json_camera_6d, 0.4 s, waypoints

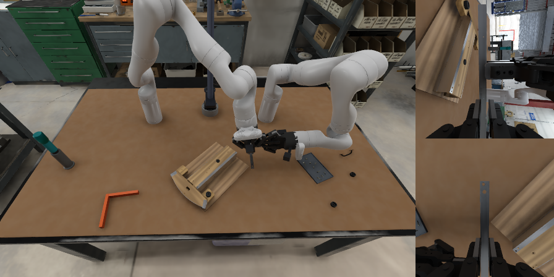R 173 42 766, 25 66 70, -97 13 23, 9. L 220 20 808, -98 9 19, -20 -67 -72, 10. Camera 772, 0 -65 -76
{"right": {"position": [0.173, 0.042, 0.766], "rotation": [-0.064, 0.738, -0.672, -0.965, 0.126, 0.230], "gripper": 0.009}, "left": {"position": [0.220, 0.020, 0.808], "rotation": [-0.068, 0.738, -0.671, -0.201, -0.669, -0.715], "gripper": 0.010}}

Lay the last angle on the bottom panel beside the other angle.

{"right": {"position": [0.154, 0.046, 0.768], "rotation": [-0.130, 0.744, -0.656, -0.963, 0.062, 0.261], "gripper": 0.007}, "left": {"position": [0.292, 0.046, 0.785], "rotation": [-0.123, 0.657, -0.744, -0.388, -0.722, -0.573], "gripper": 0.033}}
